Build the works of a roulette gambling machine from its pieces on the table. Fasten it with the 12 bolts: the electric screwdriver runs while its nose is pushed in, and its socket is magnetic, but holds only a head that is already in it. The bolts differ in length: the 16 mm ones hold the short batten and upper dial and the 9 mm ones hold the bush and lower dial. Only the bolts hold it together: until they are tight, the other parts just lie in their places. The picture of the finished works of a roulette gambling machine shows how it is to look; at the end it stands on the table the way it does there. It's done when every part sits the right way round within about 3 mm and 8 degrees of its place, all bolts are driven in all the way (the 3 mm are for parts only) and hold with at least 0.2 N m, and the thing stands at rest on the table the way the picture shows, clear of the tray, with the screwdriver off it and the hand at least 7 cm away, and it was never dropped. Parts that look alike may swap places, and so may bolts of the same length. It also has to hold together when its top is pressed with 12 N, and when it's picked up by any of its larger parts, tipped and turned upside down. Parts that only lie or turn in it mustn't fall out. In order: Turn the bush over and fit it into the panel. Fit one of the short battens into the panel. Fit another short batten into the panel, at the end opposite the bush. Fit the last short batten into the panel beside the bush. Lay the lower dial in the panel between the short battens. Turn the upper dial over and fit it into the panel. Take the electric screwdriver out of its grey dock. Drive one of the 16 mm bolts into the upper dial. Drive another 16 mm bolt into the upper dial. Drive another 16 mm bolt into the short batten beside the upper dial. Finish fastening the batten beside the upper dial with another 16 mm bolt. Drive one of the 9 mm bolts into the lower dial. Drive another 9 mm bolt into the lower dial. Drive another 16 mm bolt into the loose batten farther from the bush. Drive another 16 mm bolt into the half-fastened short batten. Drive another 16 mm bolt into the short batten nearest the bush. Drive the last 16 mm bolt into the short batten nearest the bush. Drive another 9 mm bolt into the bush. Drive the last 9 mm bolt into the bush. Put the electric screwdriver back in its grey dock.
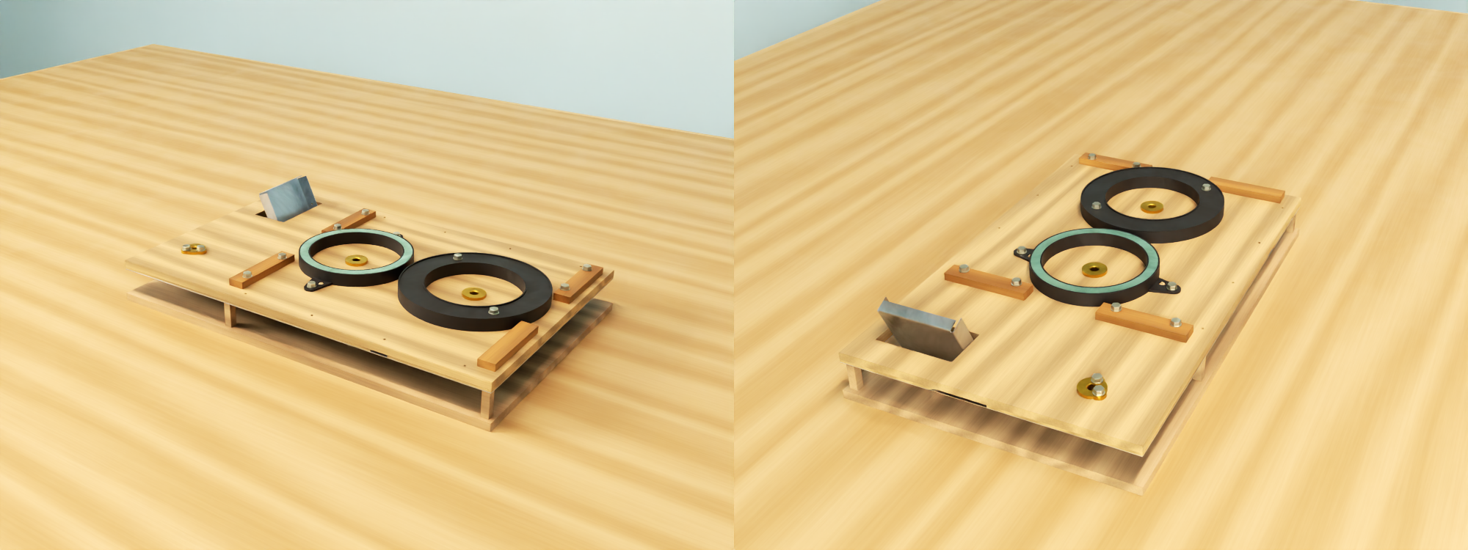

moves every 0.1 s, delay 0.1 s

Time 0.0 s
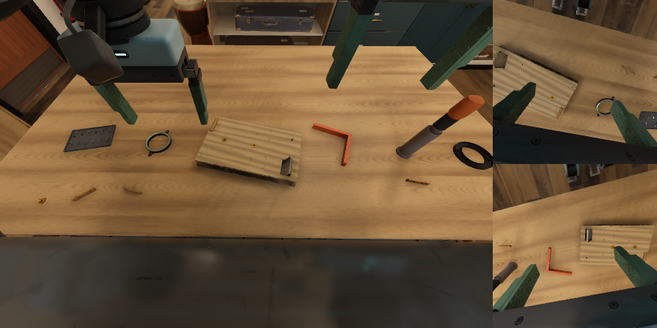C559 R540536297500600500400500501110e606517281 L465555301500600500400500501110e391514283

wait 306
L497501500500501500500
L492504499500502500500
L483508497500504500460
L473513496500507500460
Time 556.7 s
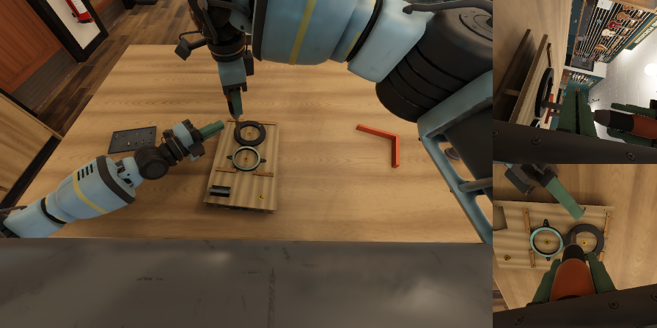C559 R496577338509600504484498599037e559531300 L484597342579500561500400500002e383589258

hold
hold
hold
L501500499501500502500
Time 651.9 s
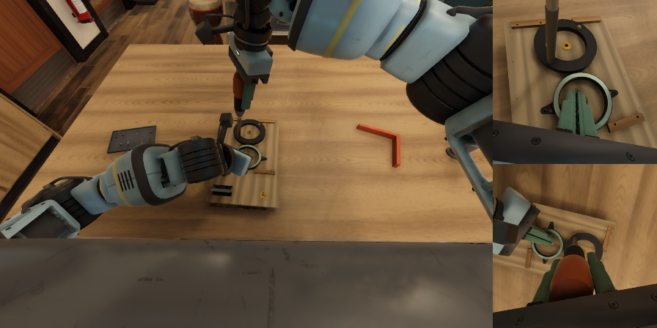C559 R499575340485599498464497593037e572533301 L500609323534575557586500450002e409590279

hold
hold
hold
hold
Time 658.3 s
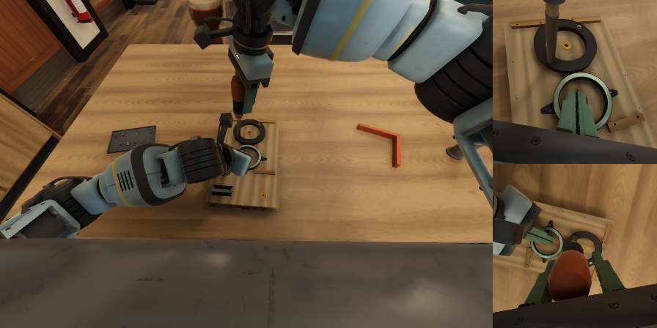C559 R499574338487599503464492593050e574532300 L500609323534575557586500450002e409590279

R500497501
hold
hold
hold
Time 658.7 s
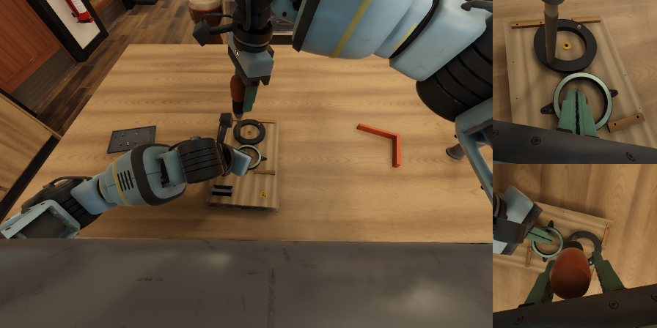C559 R499573338487599503464492593050e574531300 L500609323534575557586500450002e409590279

hold
hold
hold
hold
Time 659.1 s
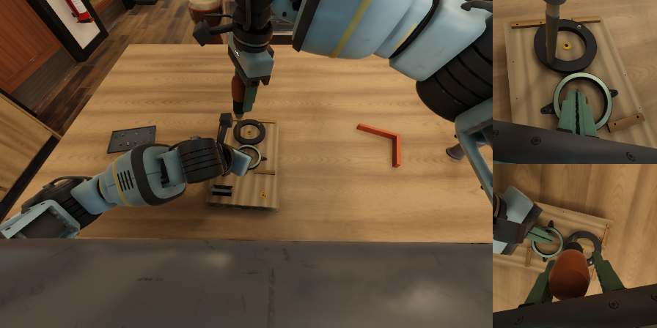C559 R499573338487599503464492593050e574531300 L500609323534575557586500450002e409590279

hold
hold
hold
hold
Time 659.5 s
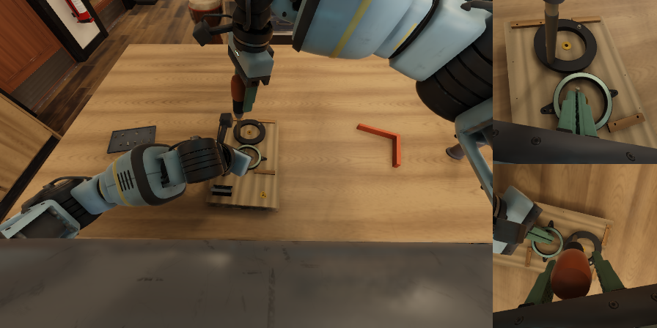C559 R499573338487599503464492593050e574531300 L500609323534575557586500450002e409590279

hold
hold
hold
hold
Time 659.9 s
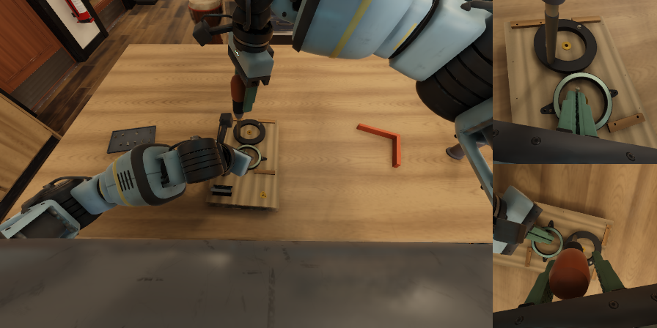C559 R499573338487599503464492593050e574531300 L500609323534575557586500450002e409590279

R499501500500499500500
R498501500501497499500
R497502500502493497500
R497504500502489496500
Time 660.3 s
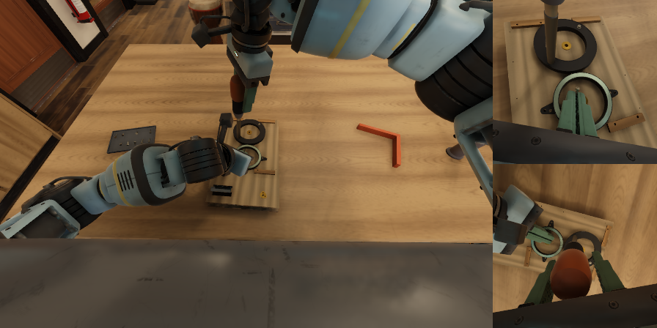C559 R499573337489599504459491591050e573531300 L500609323534575557586500450002e409590279

R497504500502487496500
R497504500502487496500
R497502500502490496500
R498501501501493498500
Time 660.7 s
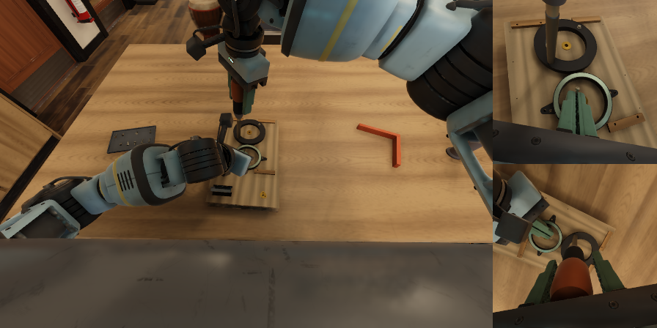C559 R497575337494600506443492582050e569531300 L500609323534575557586500450002e409590279

R499501501501496499500
R500501501
hold
hold
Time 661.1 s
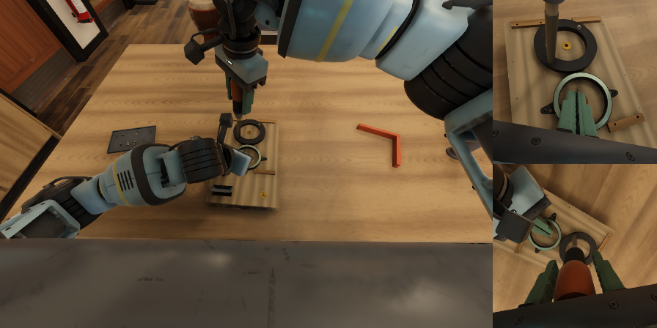C559 R497575337495600507440492579050e569530300 L500609323534575557586500450002e409590279

hold
hold
hold
hold
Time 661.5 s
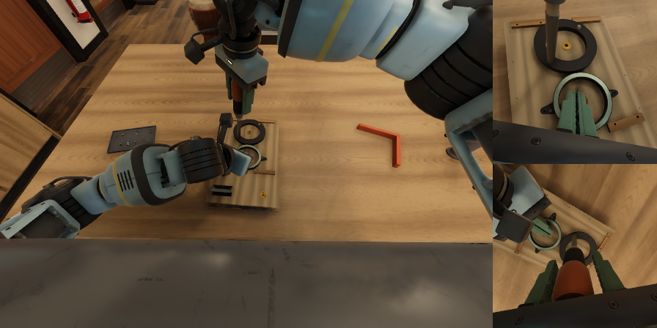C559 R497575337495600506440492579050e569530300 L500609323534575557586500450002e409590279

R500502500
R501503500
R501503501
R501503501
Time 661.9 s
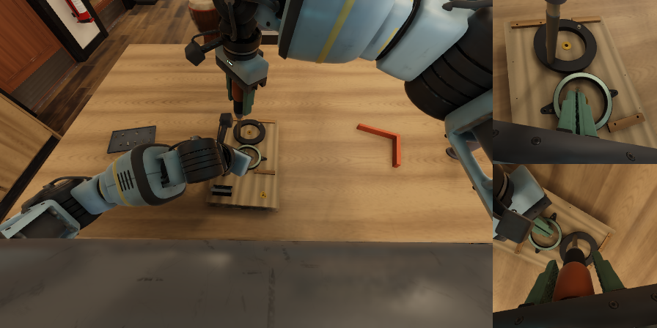C559 R498575337495600507440492579050e570531300 L500609323534575557586500450002e409590279

R500503500
R500502500500500501500
hold
hold
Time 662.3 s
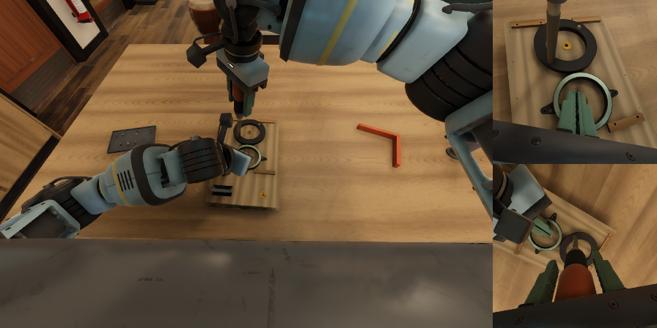C559 R498576337494600507440491579050e570531301 L500609323534575557586500450002e409590279

R500501501500500500460
R500501501500500500460
R500500500500500500460
R500500500500500500463
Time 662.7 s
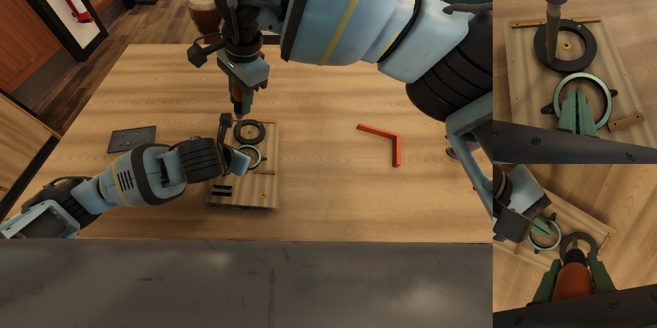C559 R498576337494600507440491579037e571531301 L500609323534575557586500450002e409590279

hold
hold
hold
hold
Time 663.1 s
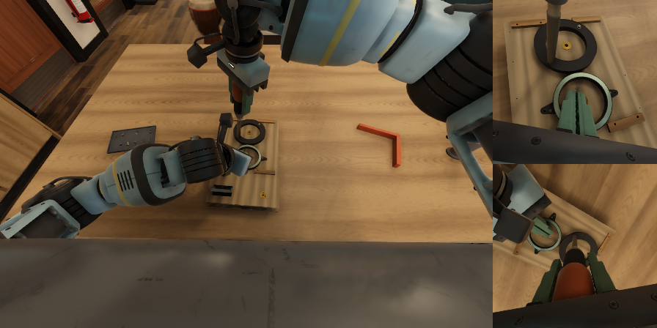C559 R498576337494600507440490579037e571531300 L500609323534575557586500450002e409590278

hold
hold
hold
hold
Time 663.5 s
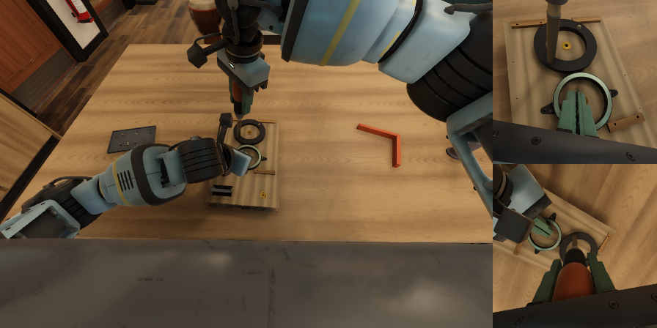C559 R498576337494600507440490579037e571531300 L500609323534575557586500450002e409590279

hold
R500500500
hold
hold
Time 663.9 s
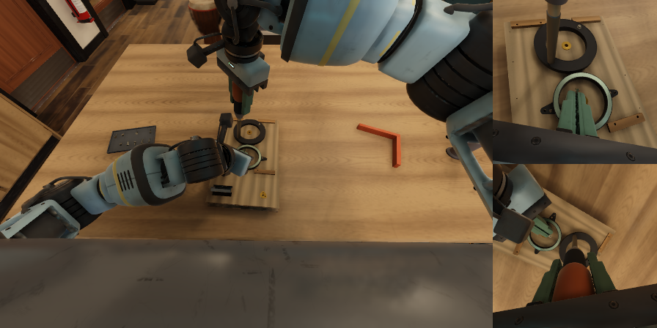C559 R498576337494600507440490579037e571531300 L500609323534575557586500450002e409590279

hold
hold
hold
hold
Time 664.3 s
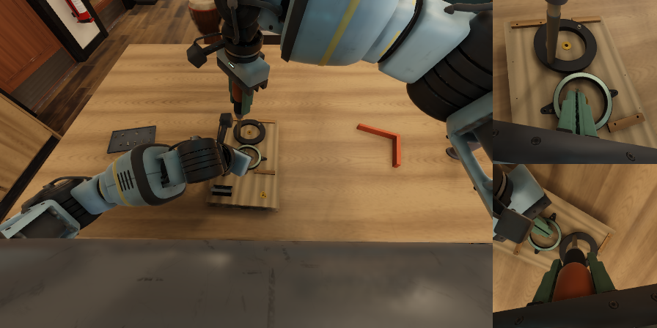C559 R498576337494600507440490579037e571531300 L500609323534575557586500450002e409590279

hold
hold
hold
hold
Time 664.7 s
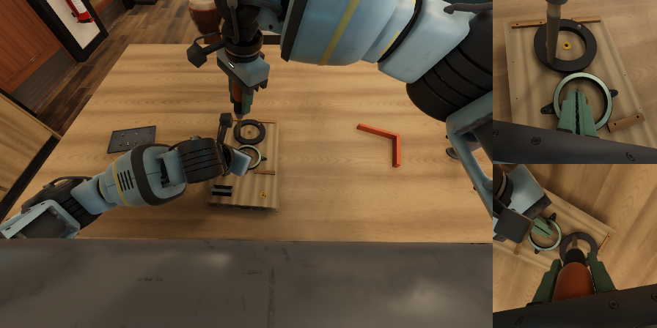C559 R498576337494600507440490579037e571531300 L500609323534575557586500450002e409590279

R500501501
R500501501499500499500
R500500500
hold
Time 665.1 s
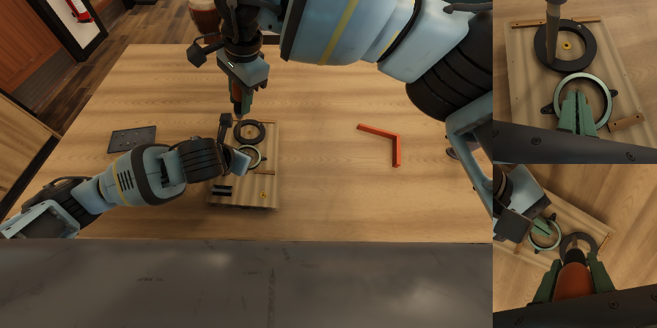C559 R498576337494600507440491579037e570531300 L500609323534575557586500450002e409590279

hold
hold
hold
hold
